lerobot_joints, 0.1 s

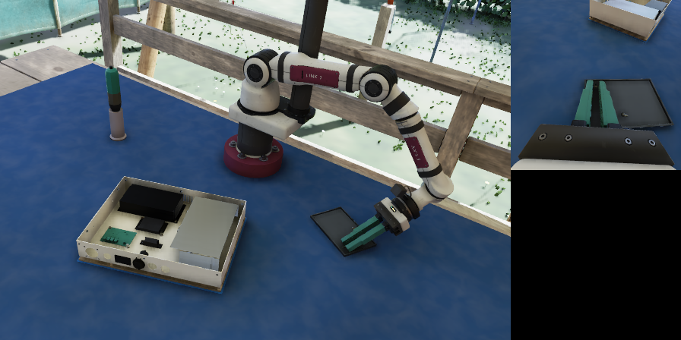R joints -91 74 68 -74 102 -61, 157 372 17, 68 -51 -53, -60 -80 0, 11. Camera 969 546 768, -71 -39 -58, -54 84 9
{"j1.pos": -91.0, "j2.pos": 73.7, "j3.pos": 67.9, "j4.pos": -73.7, "j5.pos": 102.3, "j6.pos": -61.0, "grip.pos": 14}

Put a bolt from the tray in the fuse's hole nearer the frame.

{"j1.pos": -91.0, "j2.pos": 73.7, "j3.pos": 67.9, "j4.pos": -73.7, "j5.pos": 102.3, "j6.pos": -61.0, "grip.pos": 0}
